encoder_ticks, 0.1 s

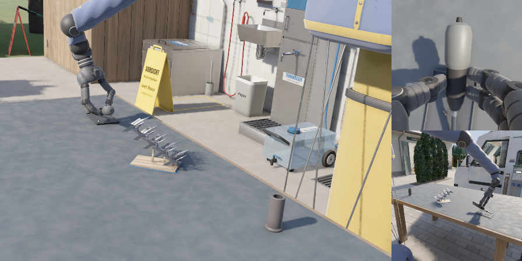R joints 64 56 -111 37 -71 40 73, 586 -794 64, -24 36 -90, 97 3 -25, 25, tips 0 -24 176, 15 22 178, -15 23 178. Torso joints 947. Base. Camera 1359 998 657, -54 -78 -32, -84 54 8
2781,2681,780,2474,1242,2499,2880,25,0,-24,176,15,22,178,-15,23,178,947,0,0,2048

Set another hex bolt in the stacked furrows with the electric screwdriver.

2770,2741,846,2569,1280,2443,2929,10,0,-4,168,15,5,172,-15,9,173,948,0,0,2048
